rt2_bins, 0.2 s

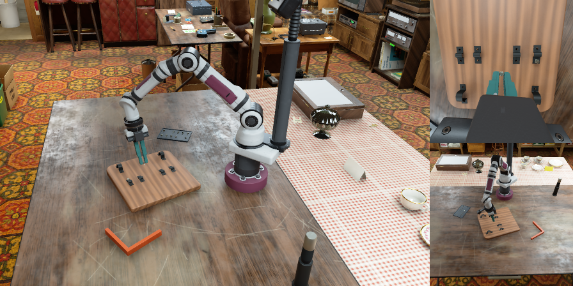R 200 -353 75, 2 21 -98, 84 -54 -10, 8. Camera 1142 506 932, -74 -42 -52, -51 86 3

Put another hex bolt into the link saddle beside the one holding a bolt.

0 149 131 121 130 108 142 255
